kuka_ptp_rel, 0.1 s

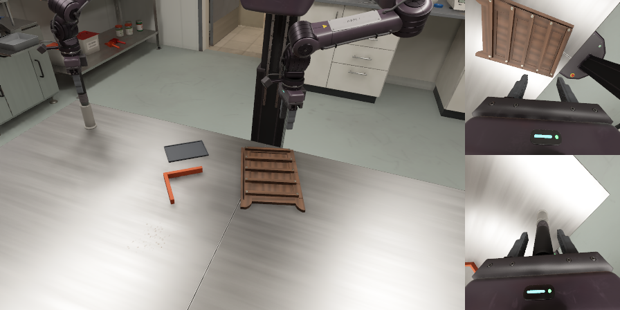R joints 85 65 -124 49 -57 22 -47, 434 -631 939, -1 0 -100, -78 -63 1, 60. L joints 66 41 -94 109 -76 -24 -85, 369 136 934, 0 0 -100, -87 -49 0, 60. Torso joints 880. Base. Camera 1323 246 1490, -76 -23 -60, -32 95 4

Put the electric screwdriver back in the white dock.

R: PTP_REL {A1 2.36, A2 1.23, A3 0.13, A4 1.54, A5 -2.10, A6 -1.19, A7 -0.71}
